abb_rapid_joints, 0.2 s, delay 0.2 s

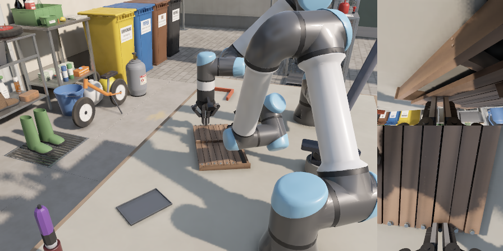R joints 17 15 120 135 90 -105, 487 -144 815, 0 0 -100, 84 54 0, 5. L joints 55 35 126 205 108 18, 360 -106 811, 64 -37 -68, 50 87 0, 8. Camera 72 1046 1454, 34 -82 -47, -93 -38 -2
T_ROB_R: MoveAbsJ [17.5,15.4,119.8,135.4,89.8,-105.0], vmax, fine, tool0;
T_ROB_R: g_MoveTo 5.4;
T_ROB_L: MoveAbsJ [54.7,34.6,126.2,205.3,108.1,17.6], vmax, fine, tool0;
T_ROB_L: g_MoveTo 8.0;

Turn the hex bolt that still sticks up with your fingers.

T_ROB_R: MoveAbsJ [17.5,15.3,119.7,134.8,90.2,-104.9], vmax, fine, tool0;
T_ROB_R: g_MoveTo 0.0;
T_ROB_L: MoveAbsJ [54.4,36.0,125.8,204.8,107.4,17.7], vmax, fine, tool0;
T_ROB_L: g_MoveTo 8.5;
